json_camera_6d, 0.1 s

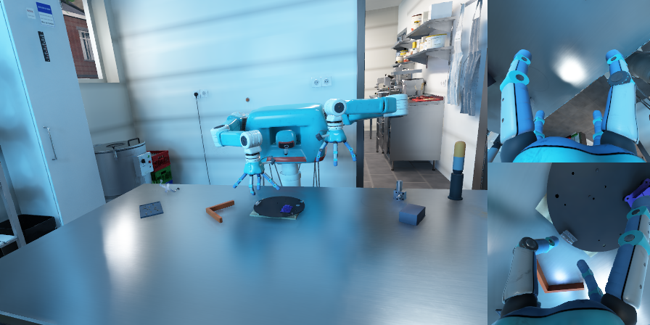R 51 114 1182, 10 96 25, -38 27 -89, 44, tips 0 -29 123, 96 0 109, 0 29 123, -96 0 108. L 386 -15 1194, 9 97 24, -95 1 33, 126, tips 0 73 123, 73 0 123, 0 -73 123, -73 0 123. Base. Camera 483, -9 -97 -24
{"right": {"position": [0.051, 0.114, 1.182], "rotation": [0.921, 0.003, -0.390, -0.377, 0.270, -0.886], "gripper": 0.044, "thumb": [0.000, -0.029, 0.123], "index": [0.096, 0.000, 0.109], "middle": [0.000, 0.029, 0.123], "ring": [-0.096, 0.000, 0.108]}, "left": {"position": [0.386, -0.015, 1.194], "rotation": [-0.314, 0.260, -0.913, -0.945, 0.009, 0.327], "gripper": 0.126, "thumb": [0.000, 0.073, 0.123], "index": [0.073, 0.000, 0.123], "middle": [0.000, -0.073, 0.123], "ring": [-0.073, 0.000, 0.123]}, "base": [0.000, 0.000, 0.000]}

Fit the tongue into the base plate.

{"right": {"position": [0.051, 0.104, 1.180], "rotation": [0.921, 0.003, -0.390, -0.376, 0.271, -0.886], "gripper": 0.046, "thumb": [0.000, -0.030, 0.123], "index": [0.096, 0.000, 0.108], "middle": [0.000, 0.030, 0.123], "ring": [-0.096, 0.000, 0.108]}, "left": {"position": [0.387, -0.015, 1.194], "rotation": [-0.313, 0.261, -0.913, -0.945, 0.009, 0.327], "gripper": 0.126, "thumb": [0.000, 0.073, 0.123], "index": [0.073, 0.000, 0.123], "middle": [0.000, -0.073, 0.123], "ring": [-0.073, 0.000, 0.123]}, "base": [0.000, 0.000, 0.000]}
